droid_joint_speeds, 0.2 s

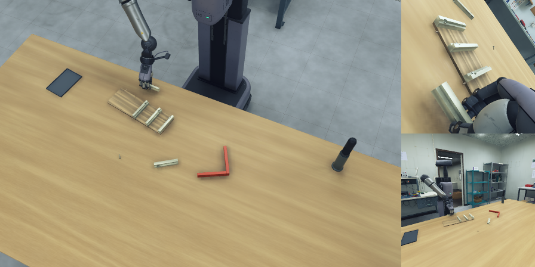R joints 127 32 26 120 -137 -33 103, 483 -102 32, -1 0 -100, 98 19 -1, 10, tips 13 24 105, 18 48 105, 3 47 105, -10 43 103. Torso joints 685. Base. Camera 1449 677 1552, -47 -25 -85, -46 89 -1

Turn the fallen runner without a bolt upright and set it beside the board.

[-0.13, 0.08, 0.05, -0.01, -0.19, -0.03, 0.05, 1.00, 0.000, 0.000, 0.000, 0.000, 0.000, 0.000, 0.000, 0.000, 0.000, 0.000, 0.000, 0.000, 0.000, 0.000, 0.000, 0.00]
